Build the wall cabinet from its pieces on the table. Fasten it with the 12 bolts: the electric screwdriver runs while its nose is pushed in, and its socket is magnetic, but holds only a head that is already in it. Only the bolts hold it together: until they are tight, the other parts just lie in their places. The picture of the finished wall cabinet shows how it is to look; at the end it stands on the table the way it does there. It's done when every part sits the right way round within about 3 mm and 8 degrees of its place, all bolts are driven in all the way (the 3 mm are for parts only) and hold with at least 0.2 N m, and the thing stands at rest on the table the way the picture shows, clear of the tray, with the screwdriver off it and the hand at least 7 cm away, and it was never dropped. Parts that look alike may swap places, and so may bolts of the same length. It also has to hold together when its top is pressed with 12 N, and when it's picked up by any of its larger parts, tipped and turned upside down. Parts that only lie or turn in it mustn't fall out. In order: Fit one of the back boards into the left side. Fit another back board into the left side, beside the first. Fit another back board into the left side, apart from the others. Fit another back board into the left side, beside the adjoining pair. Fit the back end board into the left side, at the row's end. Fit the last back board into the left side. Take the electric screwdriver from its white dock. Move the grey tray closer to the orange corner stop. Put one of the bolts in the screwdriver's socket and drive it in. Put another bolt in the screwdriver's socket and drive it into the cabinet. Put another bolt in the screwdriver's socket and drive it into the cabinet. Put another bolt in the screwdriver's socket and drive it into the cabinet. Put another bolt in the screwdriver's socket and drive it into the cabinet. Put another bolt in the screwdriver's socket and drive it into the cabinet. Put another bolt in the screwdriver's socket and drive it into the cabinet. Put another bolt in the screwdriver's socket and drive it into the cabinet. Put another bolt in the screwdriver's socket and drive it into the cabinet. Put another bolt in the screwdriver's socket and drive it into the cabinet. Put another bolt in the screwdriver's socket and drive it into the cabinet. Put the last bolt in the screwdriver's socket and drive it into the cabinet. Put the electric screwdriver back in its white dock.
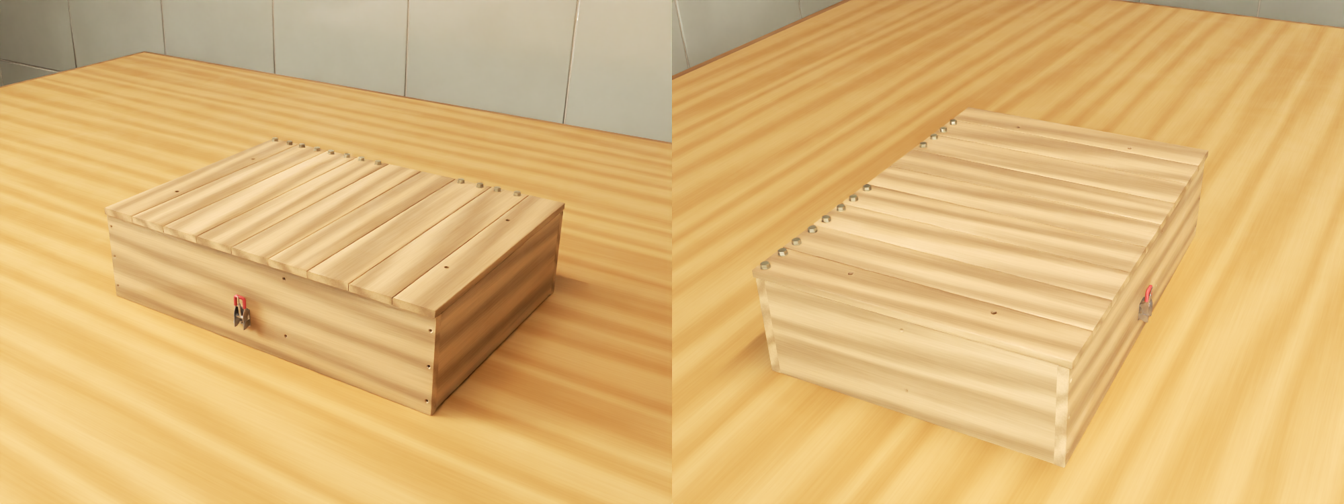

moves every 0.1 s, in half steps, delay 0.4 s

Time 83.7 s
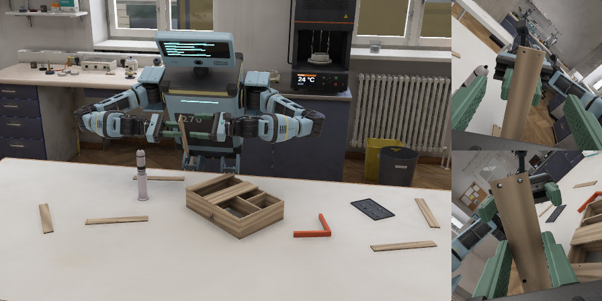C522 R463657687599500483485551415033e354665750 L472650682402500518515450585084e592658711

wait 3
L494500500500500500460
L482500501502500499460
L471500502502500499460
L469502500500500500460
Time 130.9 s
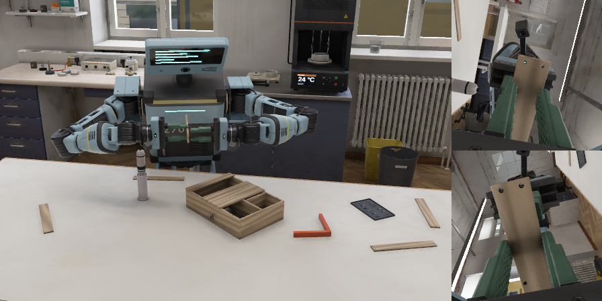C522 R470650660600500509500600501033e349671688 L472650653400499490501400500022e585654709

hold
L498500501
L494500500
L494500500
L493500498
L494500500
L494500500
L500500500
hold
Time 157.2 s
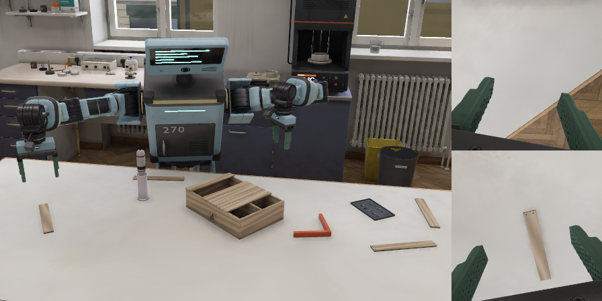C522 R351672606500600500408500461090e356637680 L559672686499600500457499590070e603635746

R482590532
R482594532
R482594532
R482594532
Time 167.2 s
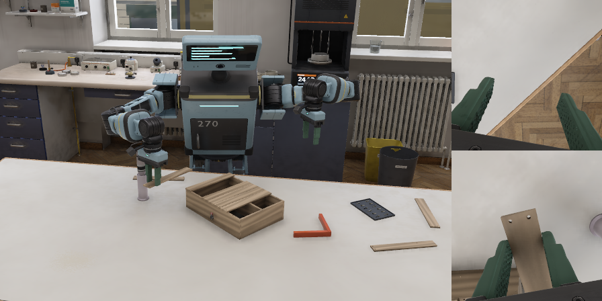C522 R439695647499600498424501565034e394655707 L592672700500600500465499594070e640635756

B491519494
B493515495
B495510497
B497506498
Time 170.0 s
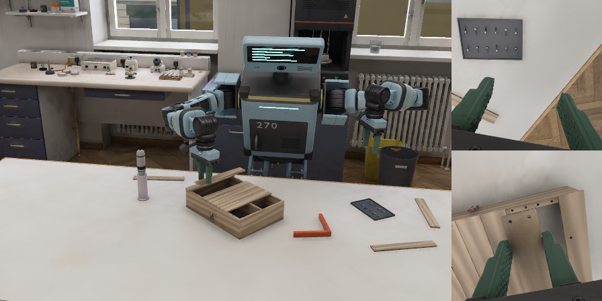C522 R485695651499600498437500577034e452655719 L645673676499600501482499598070e703635724

hold
hold
hold
hold
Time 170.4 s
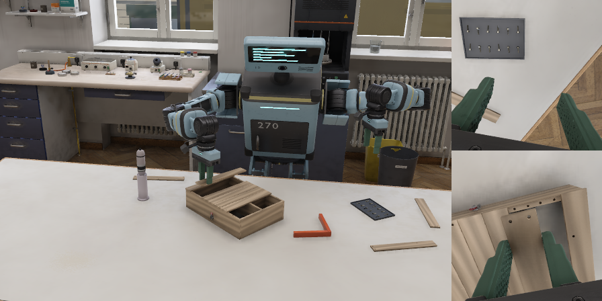C522 R486695650499600498437501577034e453655719 L645672676500600500482499598070e704635723

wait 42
R500504500
R500510500
R500518500
R502524499500498500500
R502526499
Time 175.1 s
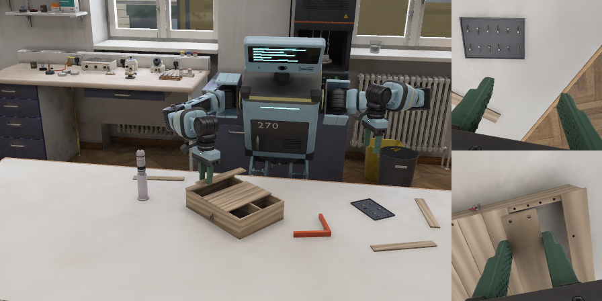C522 R486695650499600498437501577034e453655719 L646672676500600500482499598070e704635723

R502524499
R500518500
R500512500
R501508502
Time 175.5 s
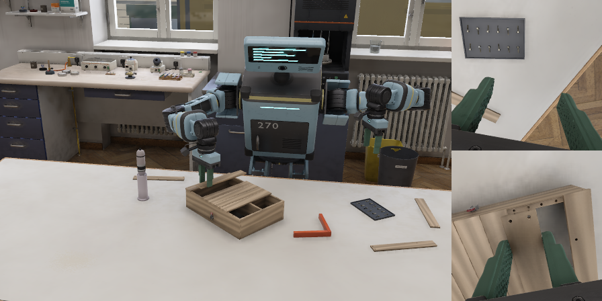C522 R486699650499600498436501577034e453656719 L646672676500600500482499598070e704635723

hold
R500500500
hold
hold
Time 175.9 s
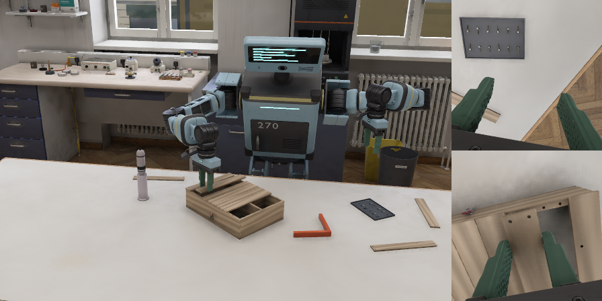C522 R486703650499600498436501577034e453658719 L646672676500600500482499598070e704635723

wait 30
R500504500
R499508502
R499510502
R500510500
R500510500
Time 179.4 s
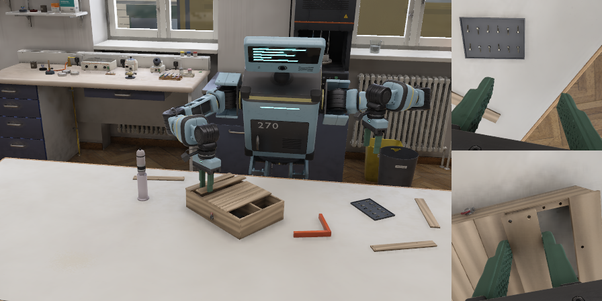C522 R486703650499600498436501577034e453659719 L646672676500600500482499598070e704635723

R500508500
R499506498
hold
hold
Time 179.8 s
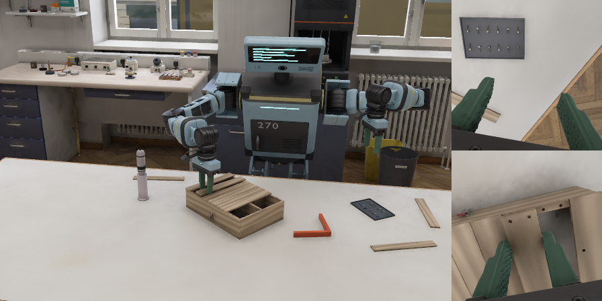C522 R486705650499600498436501577034e453659720 L646672676500600500482499598070e704635723

R500500500500500500514
R500500500500500500510
hold
hold
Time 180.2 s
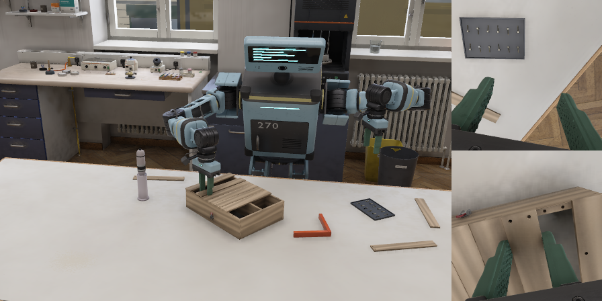C522 R486706650499600498436501577034e453660720 L646672676500600500482499598070e704635723

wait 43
R500494500 L508502492500494500500
R500484500 L517502481500488500520
R501466502500490500500 L535506463500476500500
R498452507500476500500 L555508443500462500500
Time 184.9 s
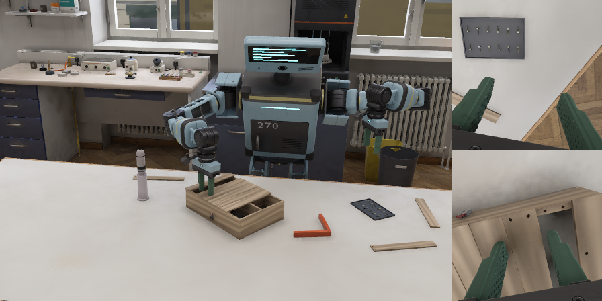C522 R486706650499600498436501577044e453660720 L646672676500600500482499598070e704635723

R492446523502456501500 L566508430500454500500
R485448542502436501526 L568508425500450500500
R476456563502422499500 L568508425499448498500
R468462578502418499500 L570508424499448498500e486490479
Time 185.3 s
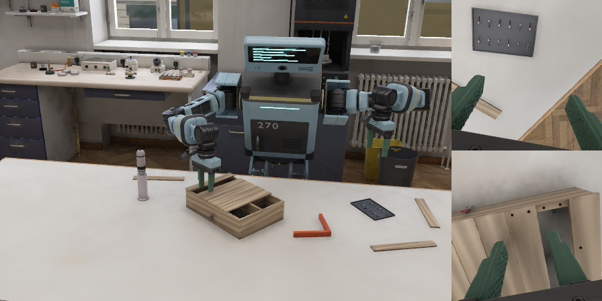C522 R486701651499600498432501573044e453658719 L651673670499600501469499595090e704636723

R466466586502416499500e442476566 L570510424498450499500
R465468591502414499500e442468574 L573510426498448499500
R464466593502416501500 L571510426499448498500
R464464593504416501500 L570508422499448498500e463486450
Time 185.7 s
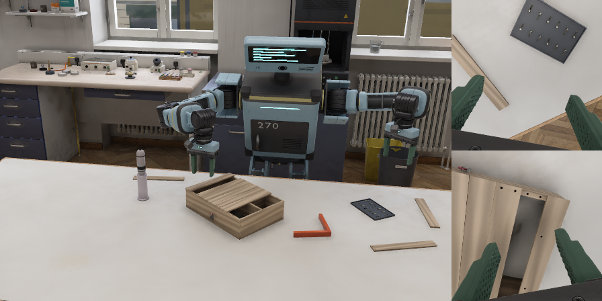C522 R482691661499600499405500532068e446654725 L666675654499600501436498577090e703636720

R464464589504416499500 L566506424498452499500
R466468586502418499500 L561508429498454499500
R468472586502420499500 L549510445499462498500
R469466583502422499500 L534502457498474499500
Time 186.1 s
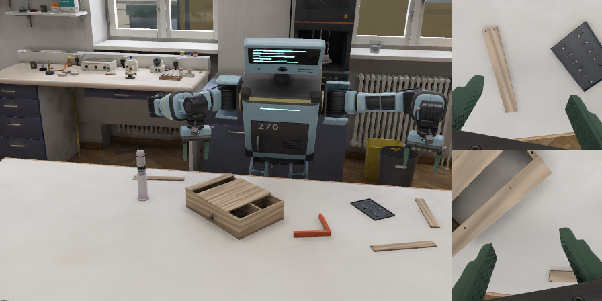C522 R474683681499600499405499469070e434649741 L681677638499600501412498547090e698635713

R474472570504436499500 L520500474498486499500
R480482549504456499500
R490490525502474499500
R496496509 L499500498
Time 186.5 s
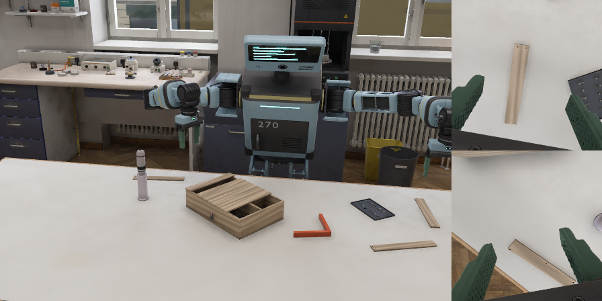C522 R467676699500600499440499420070e427646758 L693679624499600501402498518090e687633701

hold
hold
hold
hold
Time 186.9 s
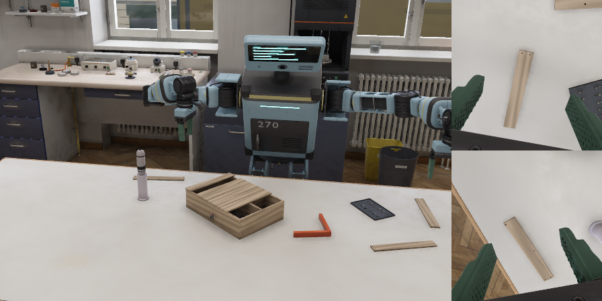C522 R464672708500600500466500406070e424645768 L695679622499600500401499514090e683633698

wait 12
L501506502
L501520504500498500500
L502542508500498500482
L502570516
L504594524
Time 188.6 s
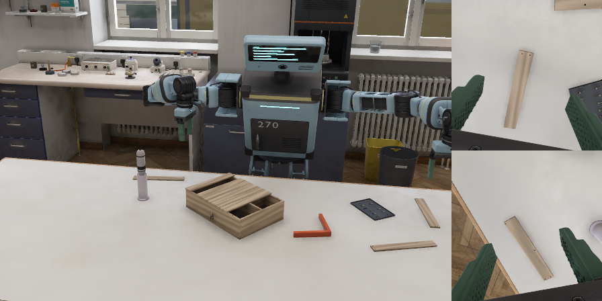C522 R464672708500600500466500406070e424645768 L695679622499600500401499514090e683633698

L505604526
L506604523
L505596519e513528511
Re500504500 L504586513
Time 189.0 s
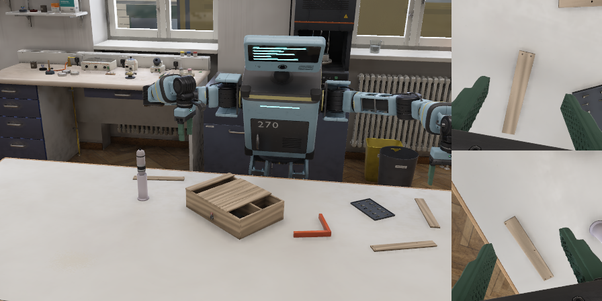C522 R464672708500600500466500406070e424645768 L695688624499600500401499513072e687637700

L502576508500498500500e499524496
L501562504
L499534496
L500524500
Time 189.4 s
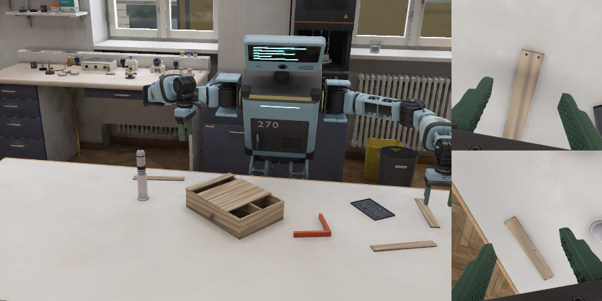C522 R464672708500600500466500406070e424644769 L696710629499600500401499513072e693645705

L500510500
hold
hold
hold
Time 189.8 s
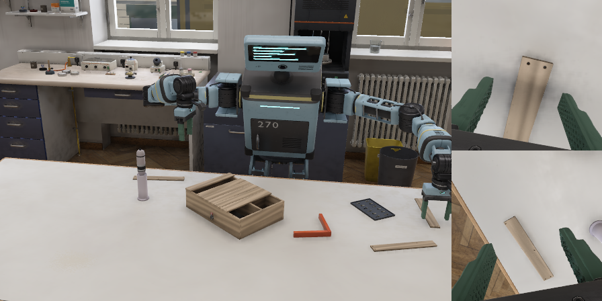C522 R464672708500600500466500406070e424645768 L696722630500600500401500512072e692649704

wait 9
L498500501500500500478
L494502502500502500500
L495502504
L497506503
L501510502
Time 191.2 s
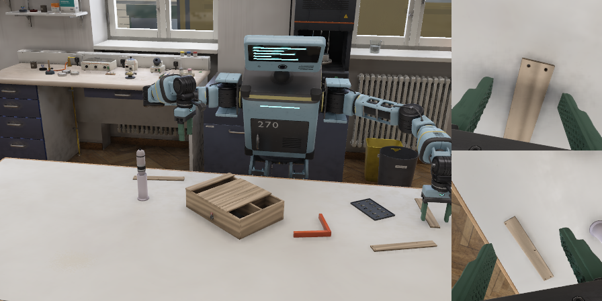C522 R464672708500600500466500406070e424645768 L696724630500600500401500512072e692650704

L500512500
L498512501
L498512501
L500510500
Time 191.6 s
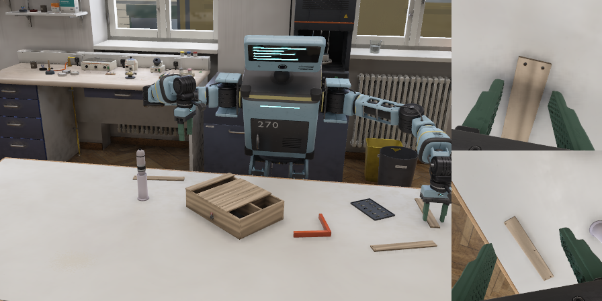C522 R464672708500600500466500406070e424645768 L696725630500600500401500513050e692650704

L500500500
hold
hold
hold
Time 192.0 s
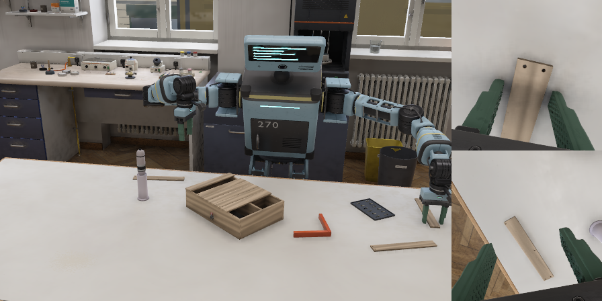C522 R464672708500600500466500406070e424645768 L695727630500600500401500513050e692651704

hold
hold
hold
L500498500
L500494500500500500480
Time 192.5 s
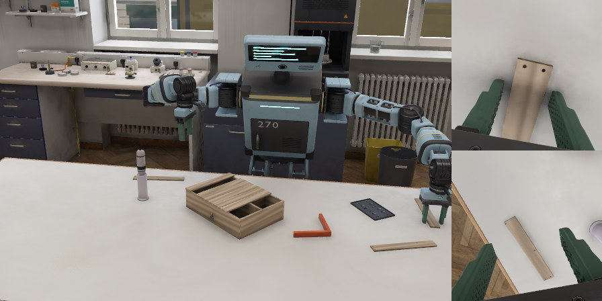C522 R464672708500600500466500406070e424645768 L695727630500600500401500513050e692651704

hold
hold
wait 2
L502500499500500500495
hold
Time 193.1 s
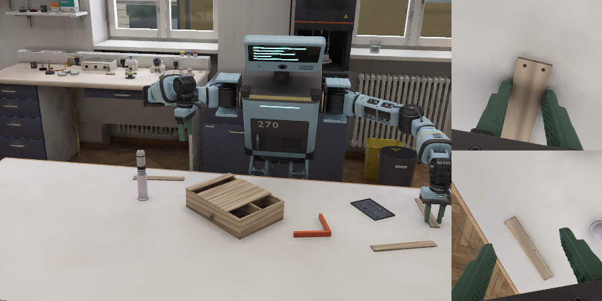C522 R464672708500600500466500406070e424645768 L695726630500600500401500513034e692651704

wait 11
L498496501
L498486501
L500472500
L498454501
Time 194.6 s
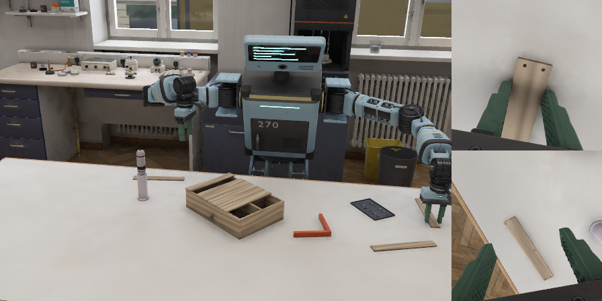C522 R464672708500600500466500406070e424645768 L696727630500600500401500513034e692651704

L486444496500502500500
L464448489500506500500
L437460484500506500500
L417470477500506500500
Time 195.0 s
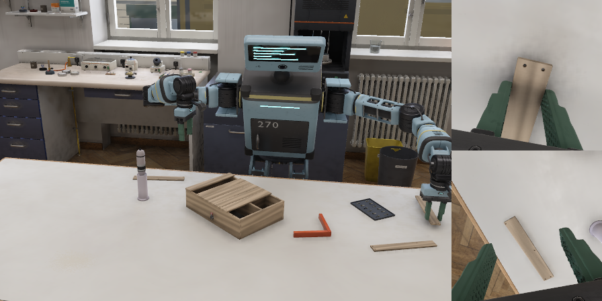C522 R464672708500600500466500406070e424645768 L695722630500600500401500513034e693650705

L404476477500508500500
L399478478500508500500
L401478480501506502500e464482468
L403478481501506502500
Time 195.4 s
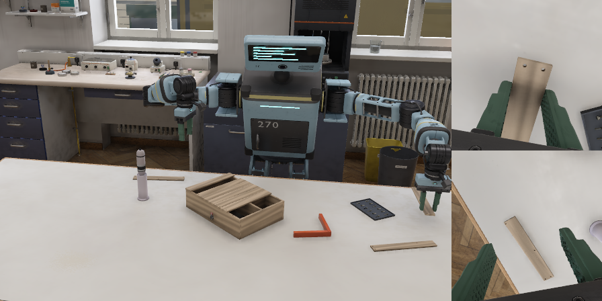C522 R464672708500600500466500406070e424645768 L686712628500600500401500516034e692646704

L403476479500506500500
L398476476498506501500
L397478475498506501500
L396478475500506500500
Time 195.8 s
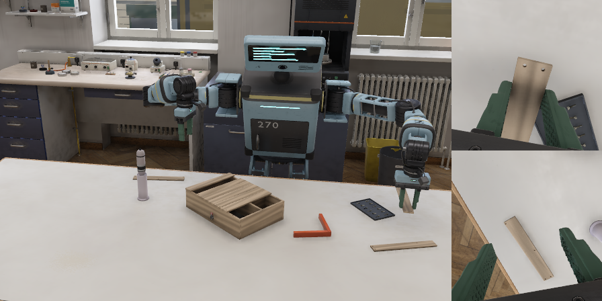C522 R464673708500600501466500406070e424646768 L664707623499600500402499521034e685643698

L398478476500508500500
L397478479498508501500
L400480478498506501500
L406478476500506500500
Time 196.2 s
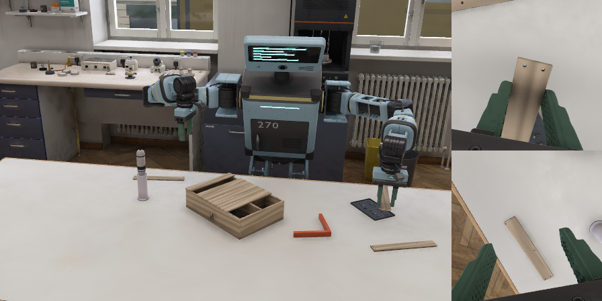C522 R464672708500600500466500406070e424646768 L642702618499600499403499526034e675640690

L420482481500506500500
L443486489
L467492495
L487496497
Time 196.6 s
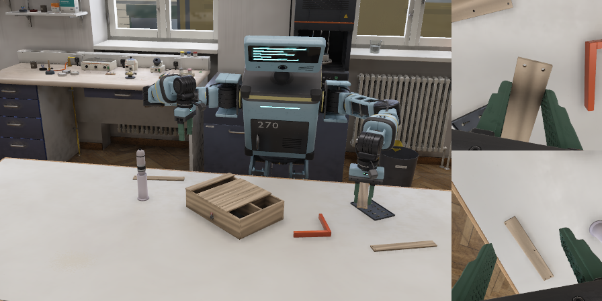C522 R464672708500600500466500406070e424646768 L620697613499600499405499531034e659639683

hold
hold
hold
hold
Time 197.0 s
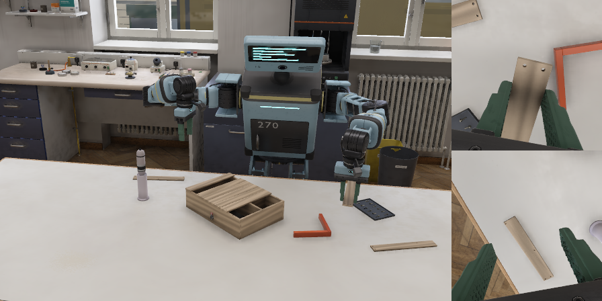C522 R464672708500600500466500406070e424646768 L609695611499600498406499533034e647638680

B500500498
B500500489
B500500475
B500501460
B500501448
B500501439
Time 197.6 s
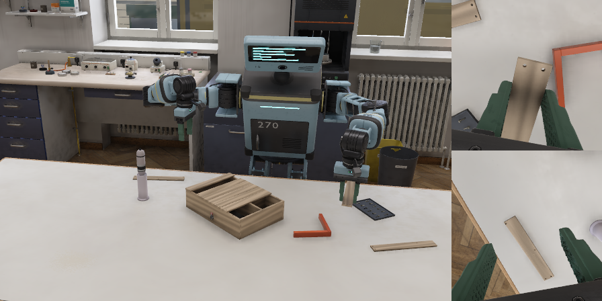C522 R464672709500600500465500406070e424646768 L608695611499600498406499533034e646638679

B500501432
B500501428
B500501428
B500501431
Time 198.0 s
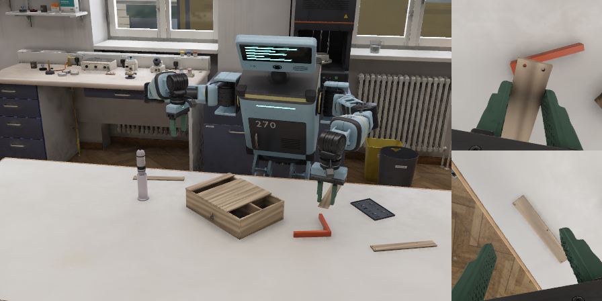C522 R454672724500600500453500412070e423646785 L585695608499600499411499545034e634638672

B500501437
B500500446
B500500458
B500500472
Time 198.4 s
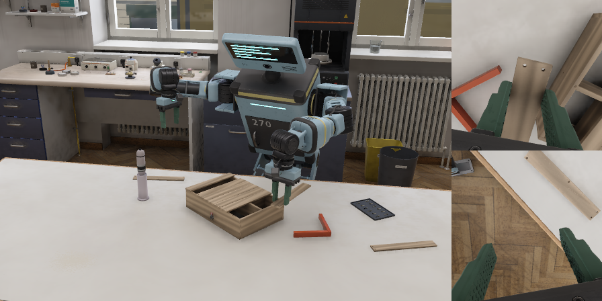C522 R443672750500600500435500424070e426646816 L546695609499600499423499564034e608638661

B500500486
hold
hold
hold
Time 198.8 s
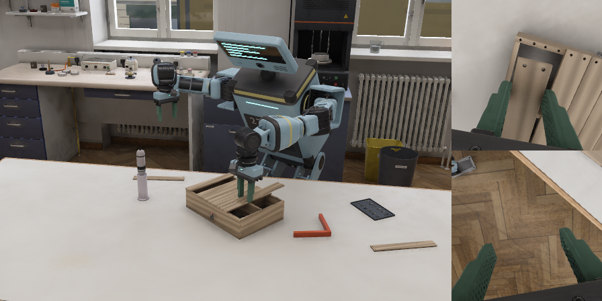C522 R439672770500600500425500434070e432646840 L519695615499600499433500574034e586638657

hold
hold
hold
hold
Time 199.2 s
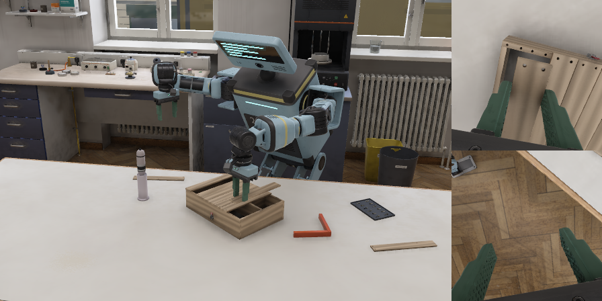C522 R439672772500600500424500435070e434646843 L517695616498600499434499575034e583638657

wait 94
L498502501
L491506505
L485512506500502500500
L481520507500504500500
L485524506500504500500
L492526502
L498524501
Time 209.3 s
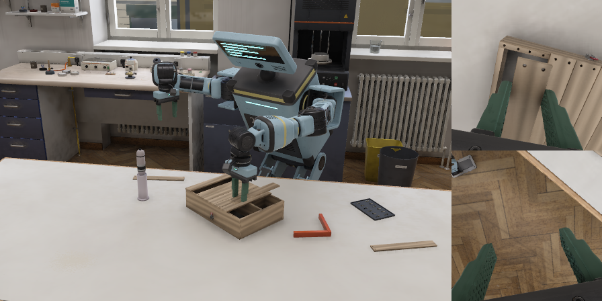C522 R439672772500600500424500435070e434646843 L516696616498600499434499575034e582639657

L500518500
L500510500
hold
L500502500
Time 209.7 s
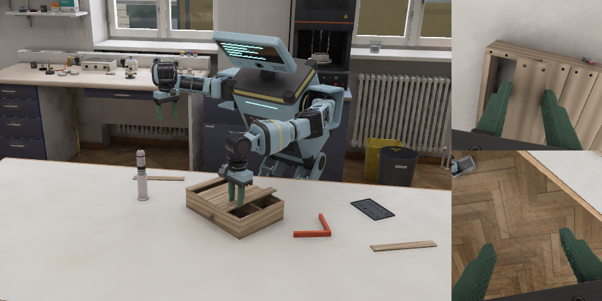C522 R438672772500600500424500435070e434646843 L513701617498600499436499577034e580641658

hold
hold
hold
hold
hold
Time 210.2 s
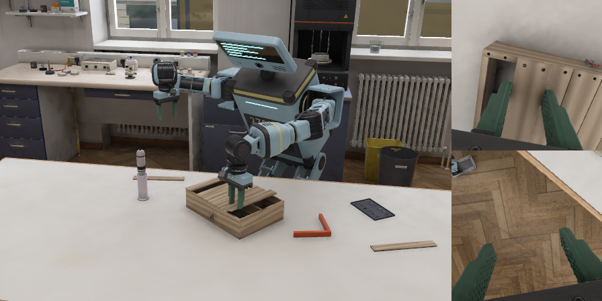C522 R438672772500600500424500435070e434646843 L513703617498600499436499577034e580643658

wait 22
L504502499
L509508495
L511512495
L507512496
L501508498
L500506500
L498506501
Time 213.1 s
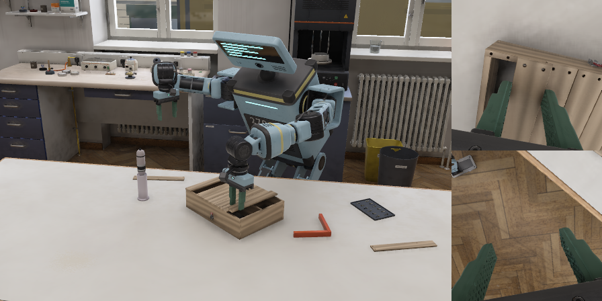C522 R438672772500600500424500435070e434646843 L514704617498600499436499577034e580643657

hold
L498502501
hold
L498500501500500500514
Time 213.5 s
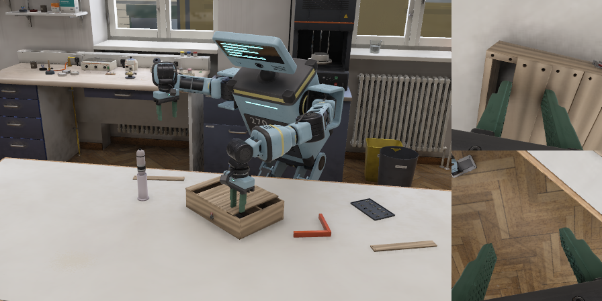C522 R438672772500600500424500435070e434646843 L515706616498600499436499577034e581644657

L500500500500500500510
hold
hold
hold
hold
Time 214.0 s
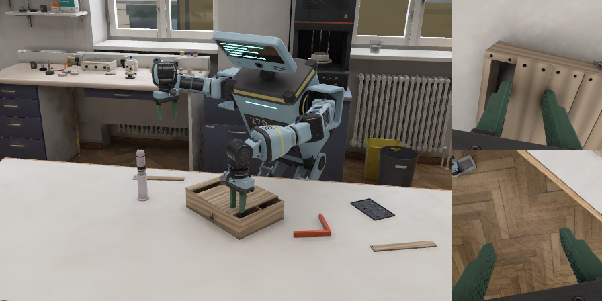C522 R439672772500600500424500435070e434646843 L514706617499600500436499577039e580644657

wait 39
L500492500
L501480502
L502464501500502500500
L508450498500506500500
L529452492500508500500
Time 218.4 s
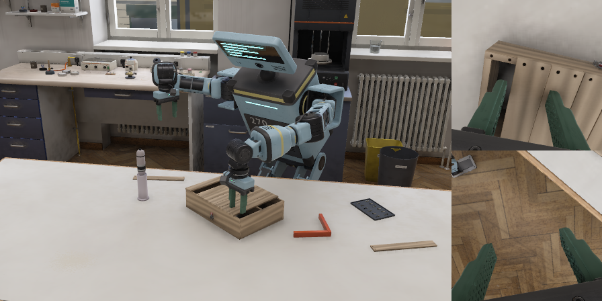C522 R438672772500600500424500435070e434646843 L514706617499600499436499577044e580644657

L554460485500512500540
L577472479500514500540
L592478474500514500540
L600484472502514499528
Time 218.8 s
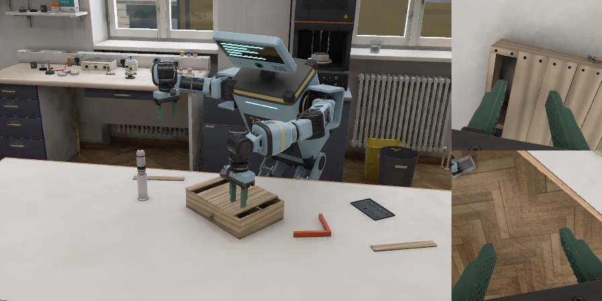C522 R438672772500600500424500435070e434646843 L515699617498600499438499578044e582641657

L600484472502514499500
L600484472500514500500
L600484472500514500500e576490504
Re500500500 L603484474501514498500
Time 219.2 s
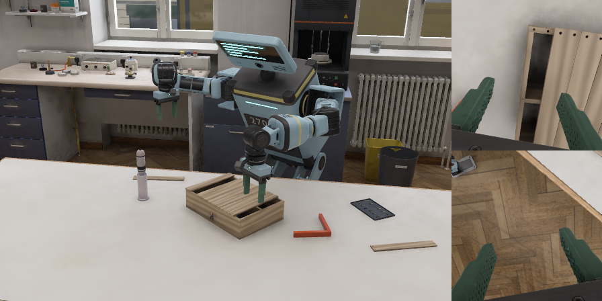C522 R439672772500600500424500435070e434646843 L531692612498600499445500584076e597637654

L602484478501514498500e569498508
L601482474500514500500
L607492472501514498500
L604482471500514500500
